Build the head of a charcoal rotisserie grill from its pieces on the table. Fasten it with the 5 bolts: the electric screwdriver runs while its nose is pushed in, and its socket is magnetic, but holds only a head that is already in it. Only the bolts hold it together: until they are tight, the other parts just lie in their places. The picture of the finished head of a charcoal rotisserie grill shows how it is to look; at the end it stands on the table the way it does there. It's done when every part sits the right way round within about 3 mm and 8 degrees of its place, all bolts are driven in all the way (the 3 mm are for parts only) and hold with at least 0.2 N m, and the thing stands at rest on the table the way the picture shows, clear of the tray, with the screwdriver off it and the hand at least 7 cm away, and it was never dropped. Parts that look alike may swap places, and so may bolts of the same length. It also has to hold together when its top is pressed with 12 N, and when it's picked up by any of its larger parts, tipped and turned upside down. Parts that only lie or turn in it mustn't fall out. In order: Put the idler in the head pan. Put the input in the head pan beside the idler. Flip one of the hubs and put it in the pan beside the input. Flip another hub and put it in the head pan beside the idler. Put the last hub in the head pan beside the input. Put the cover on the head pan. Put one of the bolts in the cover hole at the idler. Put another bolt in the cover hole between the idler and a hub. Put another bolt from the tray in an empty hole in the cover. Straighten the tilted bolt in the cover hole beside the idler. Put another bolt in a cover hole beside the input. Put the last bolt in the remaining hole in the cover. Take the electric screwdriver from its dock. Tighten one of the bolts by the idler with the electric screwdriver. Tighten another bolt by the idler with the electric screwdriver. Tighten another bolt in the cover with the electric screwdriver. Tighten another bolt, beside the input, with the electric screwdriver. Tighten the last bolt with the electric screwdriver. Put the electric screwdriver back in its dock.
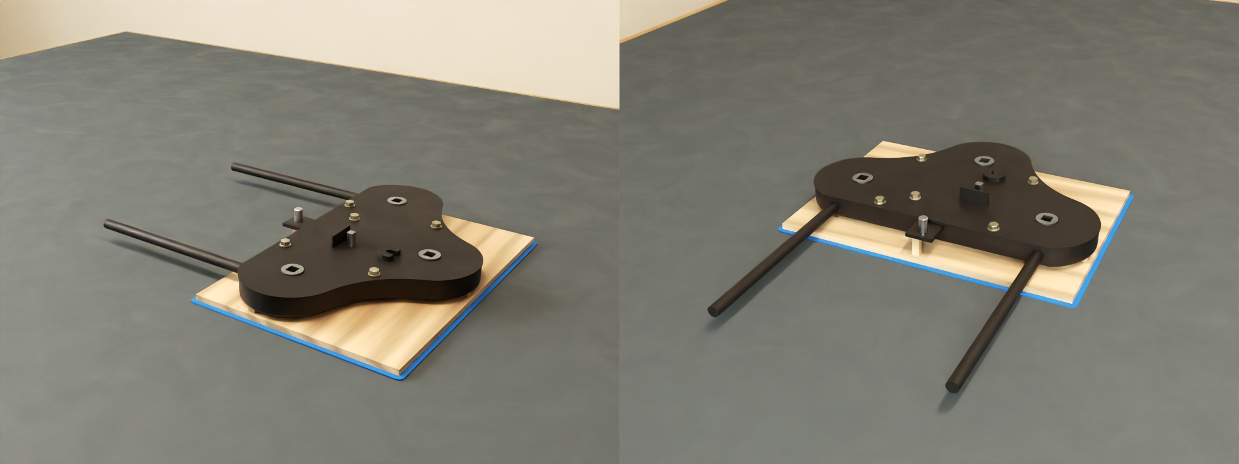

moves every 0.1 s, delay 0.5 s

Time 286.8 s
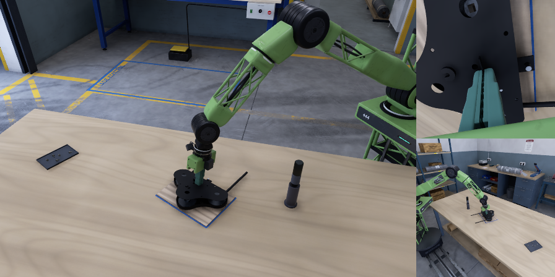C535 R489721481489598486562518576001e574579520

R500501499501500499500
R500501500503500498500
R501500501504500497500
R502500501505500496500
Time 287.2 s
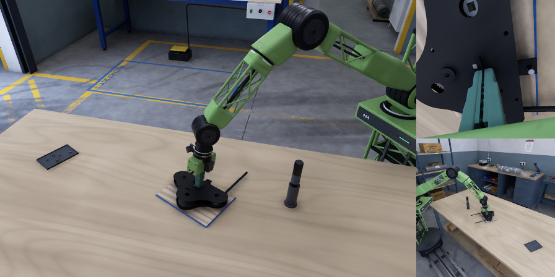C535 R489722481489598486562518577001e574579520

R501500501505500496500
R500500501
hold
hold
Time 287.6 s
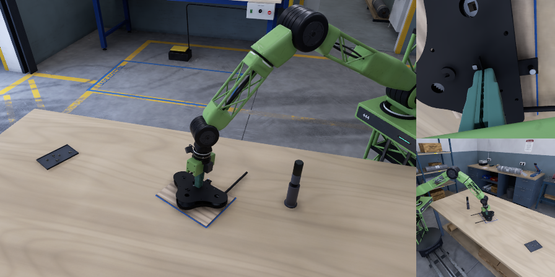C535 R489723481491599489562514577001e573581519

hold
hold
R500500500
R500501500502500499500
